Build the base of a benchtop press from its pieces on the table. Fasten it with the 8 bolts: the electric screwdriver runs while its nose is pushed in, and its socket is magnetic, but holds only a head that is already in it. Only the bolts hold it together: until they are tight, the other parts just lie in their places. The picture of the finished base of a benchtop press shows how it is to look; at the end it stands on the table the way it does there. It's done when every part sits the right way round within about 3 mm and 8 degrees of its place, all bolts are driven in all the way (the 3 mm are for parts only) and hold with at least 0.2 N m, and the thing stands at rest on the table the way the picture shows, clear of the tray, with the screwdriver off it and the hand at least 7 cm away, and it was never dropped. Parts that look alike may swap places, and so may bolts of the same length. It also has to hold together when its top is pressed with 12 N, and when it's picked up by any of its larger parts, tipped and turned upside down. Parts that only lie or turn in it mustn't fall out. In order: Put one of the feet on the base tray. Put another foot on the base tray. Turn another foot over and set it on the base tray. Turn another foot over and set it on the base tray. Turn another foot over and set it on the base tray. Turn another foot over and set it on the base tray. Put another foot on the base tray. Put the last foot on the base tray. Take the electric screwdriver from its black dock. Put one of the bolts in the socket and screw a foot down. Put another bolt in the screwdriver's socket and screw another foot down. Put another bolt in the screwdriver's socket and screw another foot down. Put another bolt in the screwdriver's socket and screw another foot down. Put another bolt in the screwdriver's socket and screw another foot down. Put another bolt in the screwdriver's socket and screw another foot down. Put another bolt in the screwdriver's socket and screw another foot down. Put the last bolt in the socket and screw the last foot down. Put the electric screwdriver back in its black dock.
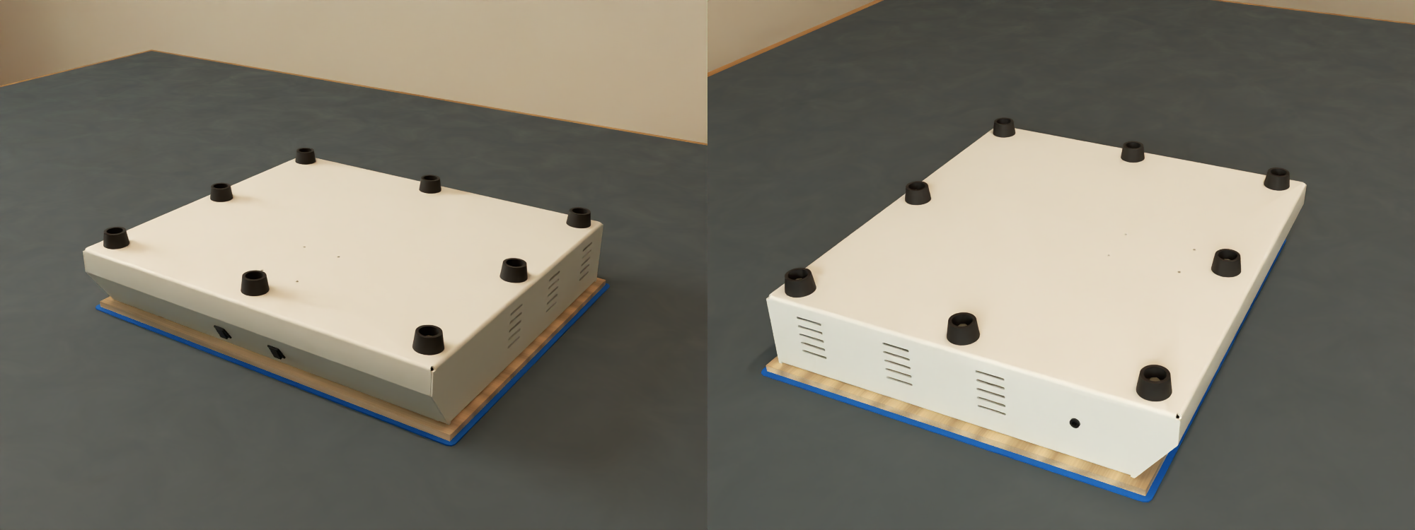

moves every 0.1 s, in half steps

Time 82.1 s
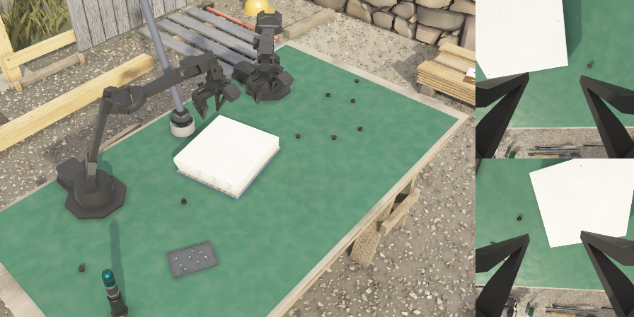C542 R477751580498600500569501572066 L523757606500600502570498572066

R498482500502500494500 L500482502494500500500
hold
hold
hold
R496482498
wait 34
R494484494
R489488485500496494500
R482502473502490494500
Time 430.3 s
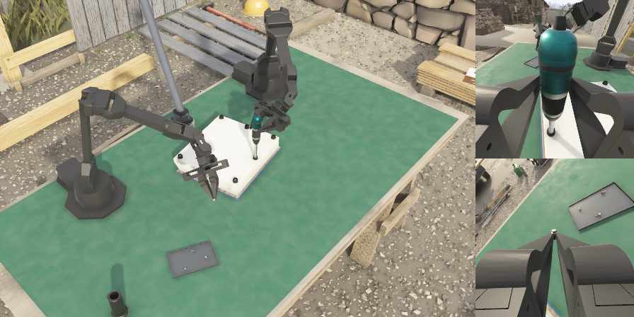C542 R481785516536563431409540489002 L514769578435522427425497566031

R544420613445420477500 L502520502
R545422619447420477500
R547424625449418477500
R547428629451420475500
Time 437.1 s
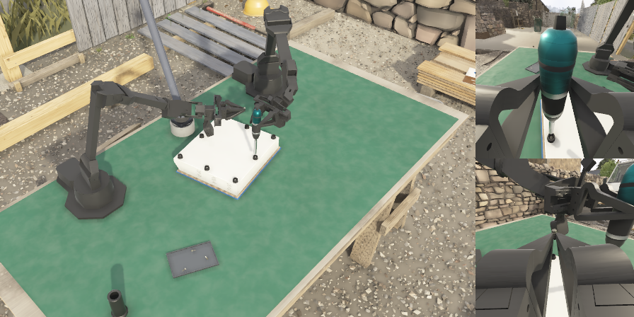C542 R507769609599511505505503400002 L513761577435519427425498566030

R580494533506512496500 L501364518480502501500
R563492516506510496500 L500356528480502501500
R542486506506508496500 L502348542482504499500
L501340558482504499500
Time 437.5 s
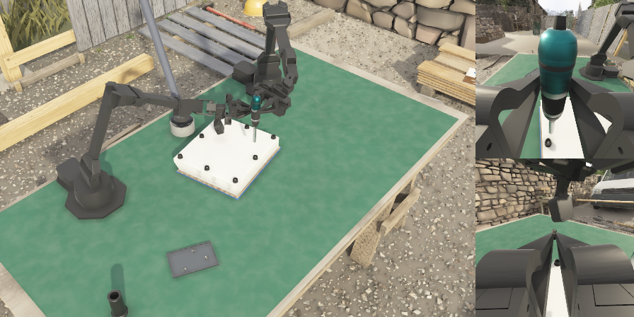C542 R515771612599512501500505400002 L513748581433517428426499568030

L498344572484504497500
R510472497 L497354584486504497500
L497368594488504497500
L496382602
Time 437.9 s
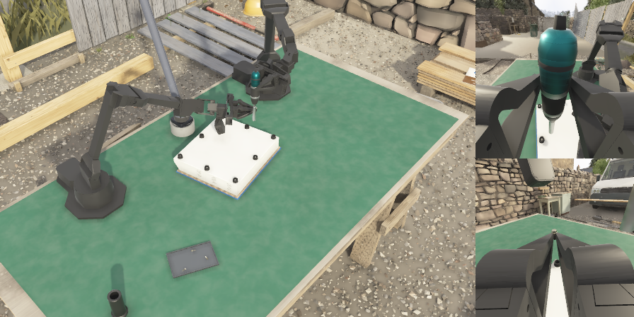C542 R516771612599512500500505400002 L512731592432516429428501570030

L500404602494500498500
L502432596500498498500
L506462578502498498500
L509488557502496500500
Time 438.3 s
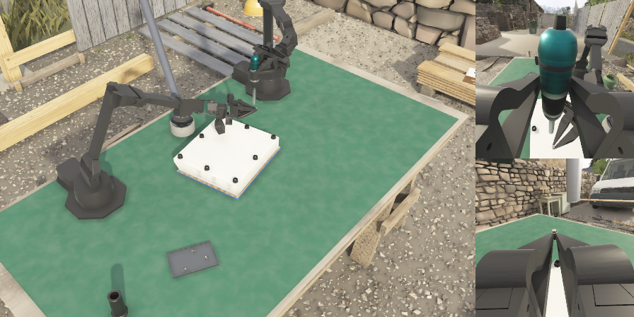C542 R516771612599512500500505400002 L512725605432519429428500570030

L510502533502496500500
L509508517
L508500508500498502500
L506490504
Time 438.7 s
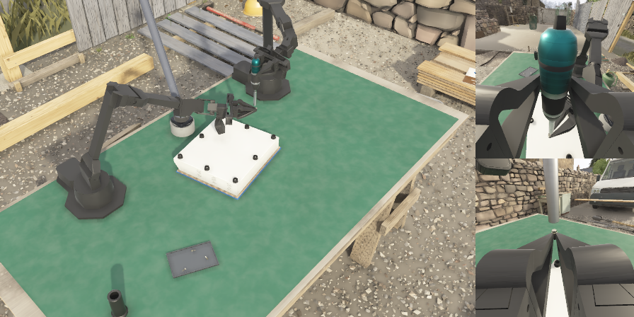C542 R516771612599512500500505400002 L513730607432522430428498569030

hold
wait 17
R504470498 L500478506
R502466498502500494500 L498478508
L502486506494498502500
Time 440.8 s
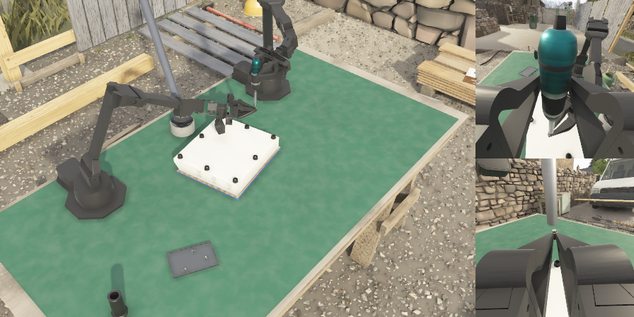C542 R516771612599512500499505400002 L513731607433523430427497569030

R502464500 L508494502
L510496503
L512494501
L510494501
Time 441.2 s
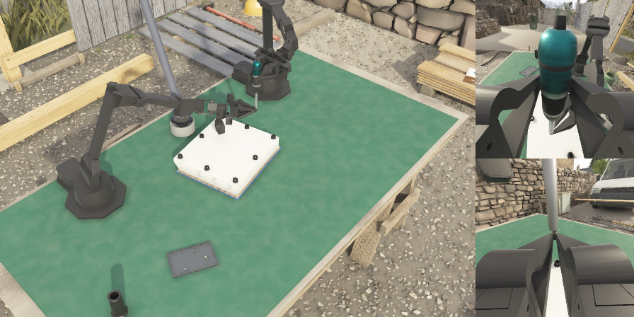C542 R516771612599512500500505400002 L514733607433522429427498569030

L506492500
L504490500
L502490500
R502456500505500490500 L504496498498500500500
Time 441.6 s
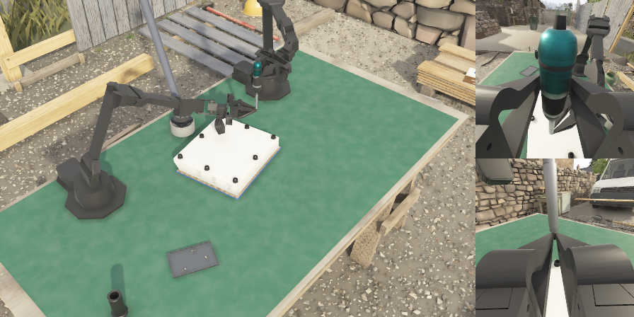C542 R516772612599512500499505400002 L515733607433522429427498569030

R502446500505500488500 L504506498
R502438500505500486500 L504516496502500498500
R502434500 L504526496506498498500
R502430502 L504528498
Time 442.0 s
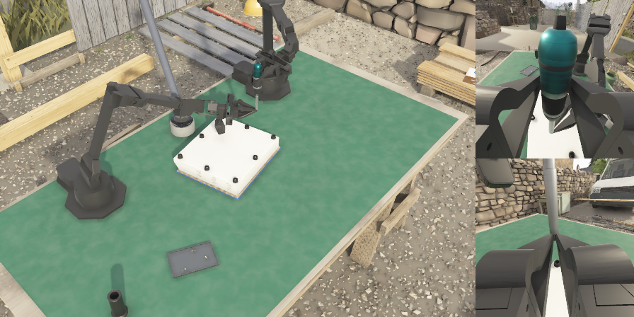C542 R516771612599512500499506400002 L515735607433522429427498568030

R502430502505500486505 L502524498504500498500
R502438500503500486500 L500504502500500498500
R502446500503500488500 L500486504496500500500
L500482504
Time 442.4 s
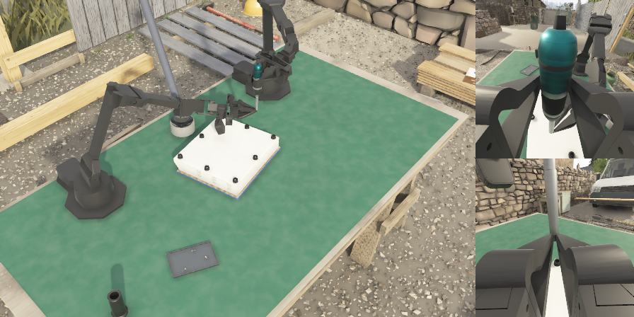C542 R516772612599513500499506400003 L515735607433522429427497568030

L498486504
hold
hold
hold
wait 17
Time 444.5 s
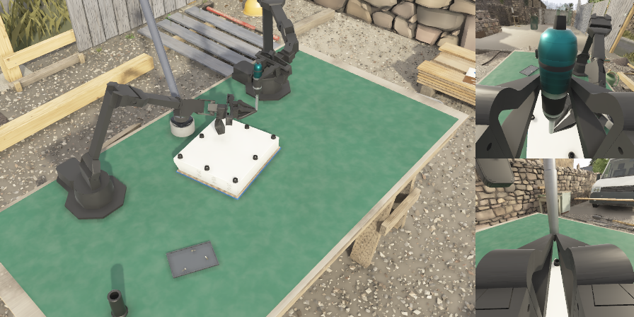C542 R516772612599513500499505400002 L515735607433522429427497568030

R502446500503500488515 L500490502
R502448500 L500490502498500500500
R500448500503500490500 L502490502
R498448496 L502490500
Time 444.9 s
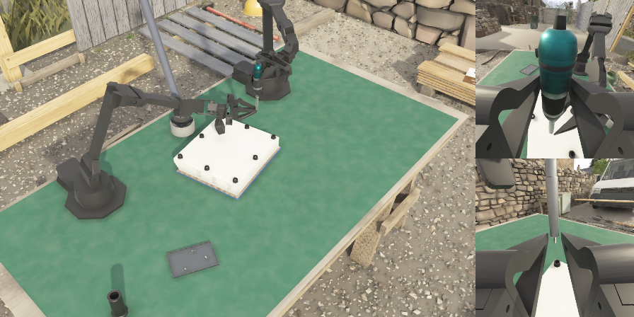C542 R516771612599512500500505400017 L515736607433523429427498568030

R492450498
R484454499
R472458498504502494500 L504480500496498504500
R458464496504502496500 L504470498494498504500
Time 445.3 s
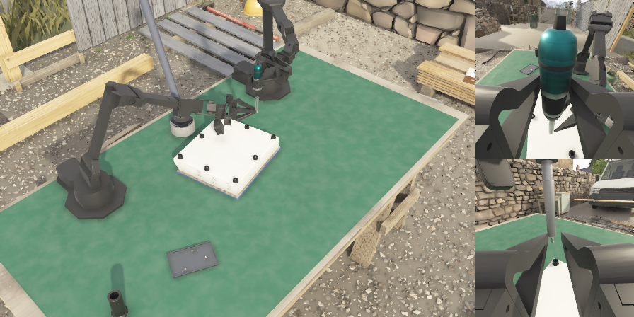C542 R514772611599513499499505400017 L515736607433523429427498568030

R447462483502506498500 L500460500492498504500
R442458459500512502500 L492450504490500503500
R444456427496522508500 L482442505486504503500
R448458393495530512500 L466440504482508501500
